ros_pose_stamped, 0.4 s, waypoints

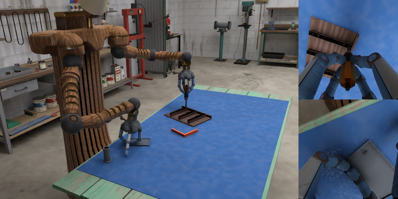R 409 -153 3, -14 -6 -99, 89 43 -15, 0, tips 0 -9 162, 146 0 157, 0 9 161, -146 0 158. L 512 538 176, 2 -2 -100, -70 71 -3, 24, tips 0 20 179, 21 0 178, 0 -24 179, -21 -1 178. Base. Camera 1338 -1448 866, -48 81 -33, 87 50 -3
right_pose: {position: {x: 0.4091, y: -0.1528, z: 0.0032}, orientation: {x: -0.530, y: -0.845, z: 0.064, w: 0.041}}
right_gripper: {position: 0.0000}
right_thumb: {thumb_x: 0.0000, thumb_y: -0.0090, thumb_z: 0.1617}
right_index: {index_x: 0.1463, index_y: -0.0001, index_z: 0.1574}
right_middle: {middle_x: -0.0002, middle_y: 0.0094, middle_z: 0.1613}
right_ring: {ring_x: -0.1456, ring_y: -0.0001, ring_z: 0.1578}
left_pose: {position: {x: 0.5122, y: 0.5378, z: 0.1763}, orientation: {x: -0.381, y: 0.925, z: -0.014, w: 0.003}}
left_gripper: {position: 0.0243}
left_thumb: {thumb_x: 0.0000, thumb_y: 0.0203, thumb_z: 0.1791}
left_index: {index_x: 0.0212, index_y: -0.0003, index_z: 0.1780}
left_middle: {middle_x: -0.0003, middle_y: -0.0236, middle_z: 0.1791}
left_ring: {ring_x: -0.0213, ring_y: -0.0006, ring_z: 0.1783}
base: {forward: 0.0000, left: 0.0000, turn_left: 0.000}

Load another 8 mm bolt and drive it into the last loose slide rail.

right_pose: {position: {x: 0.4089, y: -0.1530, z: 0.0019}, orientation: {x: -0.530, y: -0.844, z: 0.064, w: 0.041}}
right_thumb: {thumb_x: 0.0000, thumb_y: -0.0059, thumb_z: 0.1603}
right_index: {index_x: 0.1433, index_y: -0.0001, index_z: 0.1594}
right_middle: {middle_x: -0.0002, middle_y: 0.0053, middle_z: 0.1597}
right_ring: {ring_x: -0.1416, ring_y: -0.0001, ring_z: 0.1608}
left_pose: {position: {x: 0.5118, y: 0.5370, z: 0.1731}, orientation: {x: -0.380, y: 0.925, z: -0.015, w: 0.003}}
left_gripper: {position: 0.0092}
left_thumb: {thumb_x: 0.0020, thumb_y: -0.0067, thumb_z: 0.1631}
left_index: {index_x: -0.0067, index_y: 0.0002, index_z: 0.1610}
left_middle: {middle_x: -0.0008, middle_y: 0.0148, middle_z: 0.1526}
left_ring: {ring_x: 0.0087, ring_y: 0.0003, ring_z: 0.1594}
base: {forward: 0.0000, left: 0.0001, turn_left: 0.000}
